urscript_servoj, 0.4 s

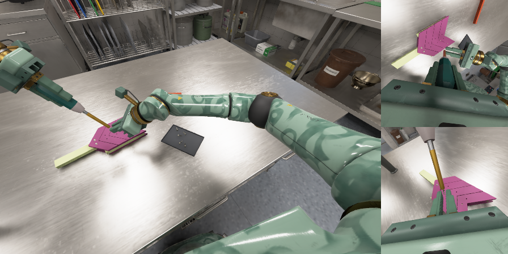R joints 78 16 -82 87 -123 37 -10, 566 128 93, 29 79 -54, 94 -34 -1, 9. L joints 113 38 -99 62 -85 109 -31, 598 218 223, -19 -49 -85, -29 -80 52, 30. Torso joints 232. Base. Head -18 52. Camera 185 -23 498, 58 -20 -79, -32 -95 0
servoj([1.3540, 0.2720, -1.4358, 1.5105, -2.1401, 0.6409, -0.1794]) # right
rq_move(234) # right
servoj([1.9642, 0.6556, -1.7209, 1.0810, -1.4920, 1.8945, -0.5361]) # left
rq_move(186) # left
set_torso([0.232])
set_base([0.000, 0.000, 0.0000])
set_head([-0.3214, 0.9063])

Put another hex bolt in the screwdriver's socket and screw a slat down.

servoj([1.3251, 0.2436, -1.4403, 1.4341, -2.0843, 0.5927, -0.2497]) # right
rq_move(233) # right
servoj([2.0277, 0.6284, -1.7639, 1.1911, -1.6025, 1.8422, -0.3892]) # left
rq_move(254) # left
set_head([-0.3191, 0.9063])
